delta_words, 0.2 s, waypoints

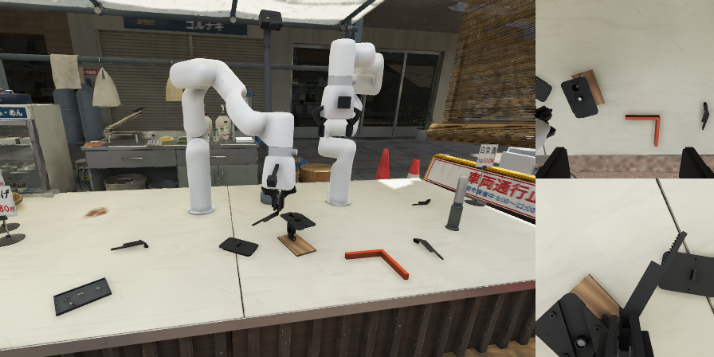R 39 322 796, -2 99 -16, -96 2 27, 9. L 228 110 898, 0 100 0, 98 0 18, 89. Camera 491, 0 29 96, 100 -2 0

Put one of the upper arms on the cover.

R right 22 up 2 away 44 tipnear 1 ccw 15 tipright 1 close 9 L right 0
